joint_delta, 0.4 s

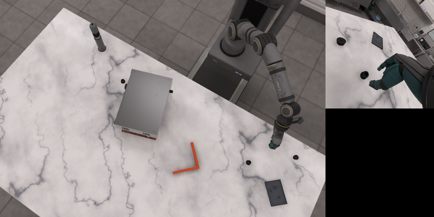R joints -44 42 7 63 -32 47 50, 498 420 813, 0 1 -100, 97 26 0, 22, tips 13 15 105, 13 63 106, 5 36 62. Torso joints 357. Base. Camera 993 103 2072, -27 -17 -95, -54 84 0

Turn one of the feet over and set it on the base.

R497504498498498503504499t500500500m500500500 B500500500
